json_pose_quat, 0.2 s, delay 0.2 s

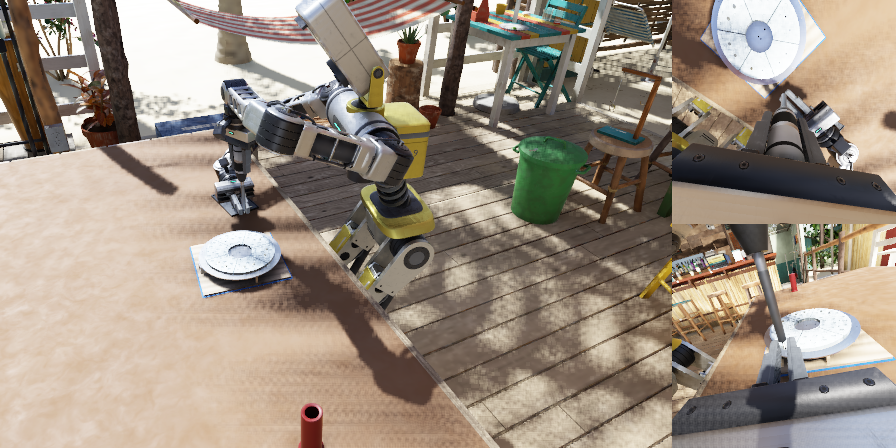R 380 -34 81, -14 98 -13, 99 14 -1, 10. L 379 -23 224, 0 0 -100, 62 -79 0, 33. Base. Camera 498 1232 873, -25 -79 -55, -96 28 4
{"right": {"position": [0.380, -0.034, 0.081], "rotation": [0.501, -0.493, -0.565, -0.432], "gripper": 0.010}, "left": {"position": [0.379, -0.023, 0.224], "rotation": [0.001, -0.945, -0.327, 0.000], "gripper": 0.033}, "base": [0.000, 0.000, 0.000]}

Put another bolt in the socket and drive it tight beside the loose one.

{"right": {"position": [0.380, -0.053, 0.077], "rotation": [0.493, -0.521, -0.564, -0.409], "gripper": 0.009}, "left": {"position": [0.379, -0.018, 0.225], "rotation": [0.001, -0.945, -0.327, 0.001], "gripper": 0.023}}
